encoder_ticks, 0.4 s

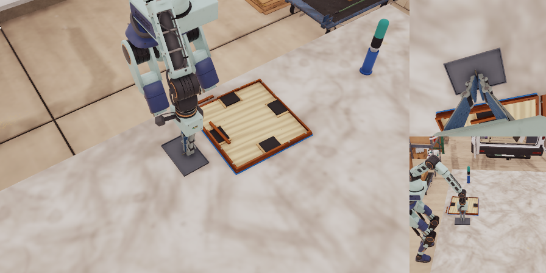R joints 41 50 20 97 -26 37 -96, 495 -231 24, 0 0 -100, -100 1 0, 6. Torso joints 344. Base. Camera 1214 -636 1099, -53 34 -78, 56 83 -1
2517,2621,2277,3151,1751,2473,955,6,344,0,0,2048

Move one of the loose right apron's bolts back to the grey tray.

2516,2622,2277,3151,1751,2472,955,21,344,0,0,2048
